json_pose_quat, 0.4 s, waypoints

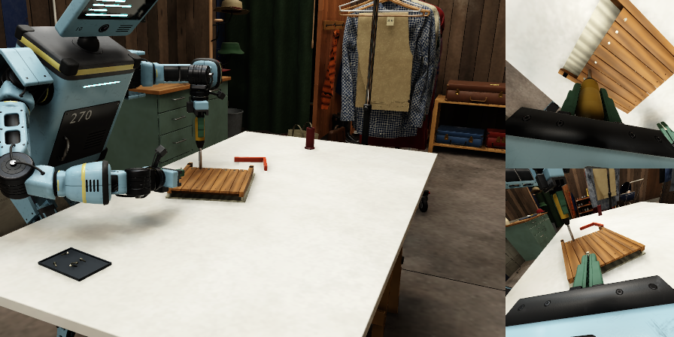R 505 -48 869, -3 99 -15, 100 3 0, 2. L 409 223 934, 0 0 -100, 66 -75 0, 34. Base. Camera 1361 -1259 1328, -43 86 -29, 89 45 2
{"right": {"position": [0.505, -0.048, 0.869], "rotation": [0.466, -0.528, -0.546, -0.454], "gripper": 0.002}, "left": {"position": [0.409, 0.223, 0.934], "rotation": [0.000, 0.936, 0.353, -0.001], "gripper": 0.034}, "base": [0.000, 0.000, 0.000]}

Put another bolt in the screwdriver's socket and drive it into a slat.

{"right": {"position": [0.506, -0.048, 0.869], "gripper": 0.000}, "left": {"position": [0.408, 0.223, 0.941], "rotation": [0.001, 0.926, 0.379, -0.001], "gripper": 0.025}}
